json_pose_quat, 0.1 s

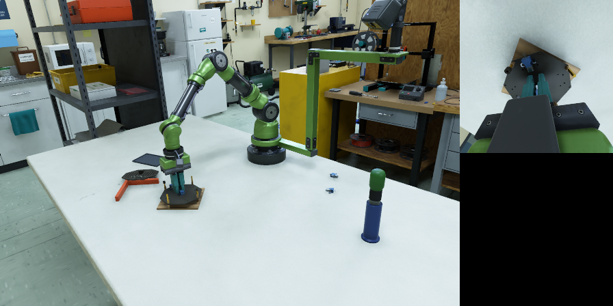R 461 24 37, 0 0 -100, -99 13 0, 11. Camera 946 965 590, -56 -73 -38, -77 63 -6
{"arm": {"position": [0.461, 0.024, 0.037], "rotation": [0.001, 0.660, -0.751, -0.001], "gripper": 0.011}}

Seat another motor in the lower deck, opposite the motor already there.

{"arm": {"position": [0.461, 0.026, 0.039], "rotation": [0.001, 0.663, -0.748, -0.001], "gripper": 0.000}}
